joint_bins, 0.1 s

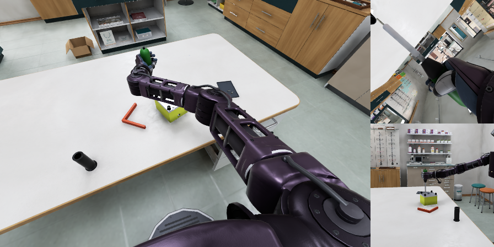R joints 69 9 -77 60 -16 -66 -2, 732 -83 1029, 59 -80 -9, 79 60 -10, 0, tips 12 38 99, 17 36 103, 5 27 99, -10 38 102, -24 41 91. Torso joints 685. Base. Head -18 54. Camera 122 -24 1396, 56 -18 -81, -31 -95 0

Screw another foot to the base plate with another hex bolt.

128 129 128 128 128 129 128 0 128 128 128 128 128 128 128 128 128 128 128 128 128 128 128 128 128 128 128 128 128
